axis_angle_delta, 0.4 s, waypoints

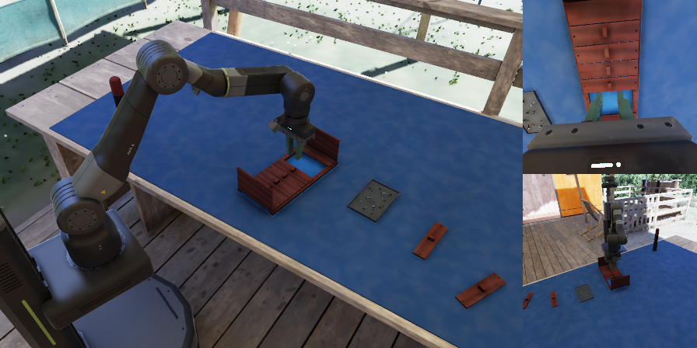R 669 -161 90, 0 0 -100, -14 99 0, 26. Base. Camera -21 -920 958, 44 59 -68, 79 -61 -2

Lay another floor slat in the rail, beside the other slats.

position: 0.0 0.2 0.0; rotation: 0.25 0.20 0.95 0.1
base: 0.8 -2.3 0.0
